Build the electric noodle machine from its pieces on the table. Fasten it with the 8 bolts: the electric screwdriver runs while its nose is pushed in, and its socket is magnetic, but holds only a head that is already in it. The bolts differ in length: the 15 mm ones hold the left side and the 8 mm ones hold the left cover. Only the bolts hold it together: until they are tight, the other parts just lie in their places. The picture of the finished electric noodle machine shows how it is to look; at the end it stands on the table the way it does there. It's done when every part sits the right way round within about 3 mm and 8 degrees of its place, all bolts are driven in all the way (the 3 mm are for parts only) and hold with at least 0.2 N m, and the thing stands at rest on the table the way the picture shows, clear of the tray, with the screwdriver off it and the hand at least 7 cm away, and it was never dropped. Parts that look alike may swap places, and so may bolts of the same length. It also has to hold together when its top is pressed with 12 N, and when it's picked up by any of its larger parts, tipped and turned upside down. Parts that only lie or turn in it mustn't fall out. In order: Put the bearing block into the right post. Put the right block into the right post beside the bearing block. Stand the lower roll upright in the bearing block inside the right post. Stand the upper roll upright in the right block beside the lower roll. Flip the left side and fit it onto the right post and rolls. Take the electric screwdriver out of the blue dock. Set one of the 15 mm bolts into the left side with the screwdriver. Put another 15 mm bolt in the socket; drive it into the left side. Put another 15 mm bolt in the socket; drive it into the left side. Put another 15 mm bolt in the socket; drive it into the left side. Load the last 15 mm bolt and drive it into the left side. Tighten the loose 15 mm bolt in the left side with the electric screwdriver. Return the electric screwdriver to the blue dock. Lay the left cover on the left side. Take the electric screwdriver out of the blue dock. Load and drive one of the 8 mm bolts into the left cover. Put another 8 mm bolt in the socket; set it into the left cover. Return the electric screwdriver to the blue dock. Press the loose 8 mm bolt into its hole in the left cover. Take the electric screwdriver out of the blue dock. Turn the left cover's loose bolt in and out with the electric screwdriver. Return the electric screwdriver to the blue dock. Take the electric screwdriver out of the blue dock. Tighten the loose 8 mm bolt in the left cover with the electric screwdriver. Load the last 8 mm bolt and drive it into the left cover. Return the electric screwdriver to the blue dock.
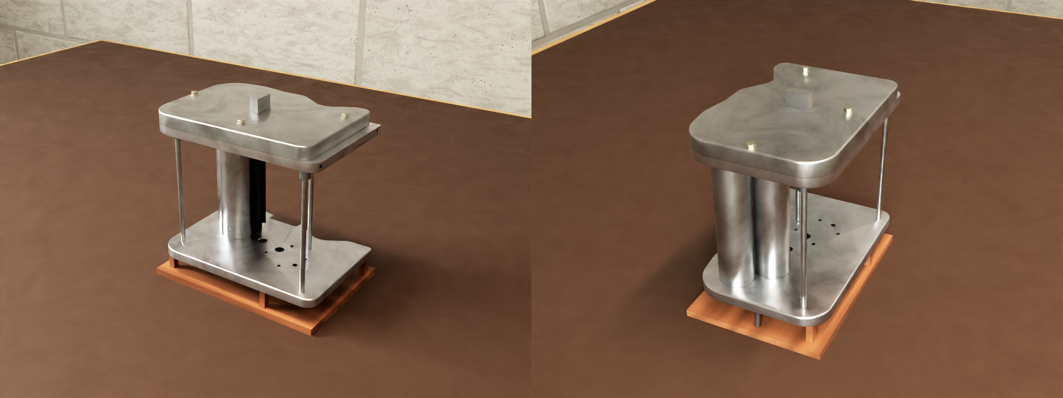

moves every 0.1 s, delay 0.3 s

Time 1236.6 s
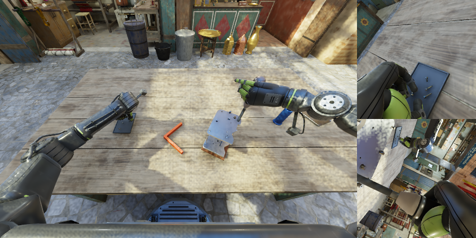C550 R563578350483528595401500483000t515543622i521548625m504546622r488547622l472589609e634558246 L430640365501600501584500446004t517467606i518439608m506457574r490460566l479461560e404594290 E500550

hold
hold
hold
hold
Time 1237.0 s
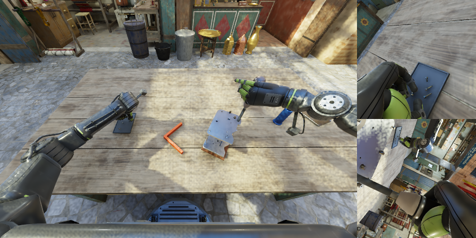C550 R563578350483528595401500483000t515543622i521548625m504546622r488547622l472589609e634558246 L430640365501600501584500446004t517467606i518439608m506457574r490460566l479461560e404594290 E500550

Ri497477488
hold
hold
Rt507525489
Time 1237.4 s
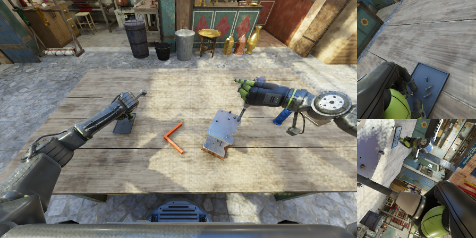C550 R563578350483528595401500483000t515543622i521548625m504546622r488547622l472589609e634558246 L430640365501600501584500446004t517467606i518439608m506457574r490460566l479461560e404594290 E500550

hold
hold
hold
R499499499
